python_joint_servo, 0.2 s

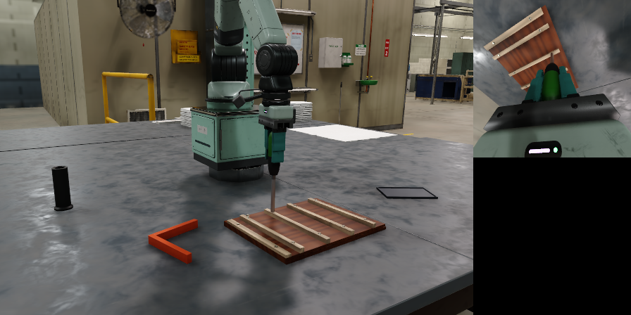R joints 29 37 19 116 -22 31 -72, 419 -134 167, 0 0 -100, -98 20 0, 29. Camera 1164 -663 371, -85 48 -22, 50 87 0
arm.servo_j([0.507, 0.647, 0.332, 2.016, -0.390, 0.540, -1.264])
arm.gripper.move(0.029)

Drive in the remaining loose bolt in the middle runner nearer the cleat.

arm.servo_j([0.500, 0.652, 0.324, 2.018, -0.394, 0.532, -1.255])
arm.gripper.move(0.000)
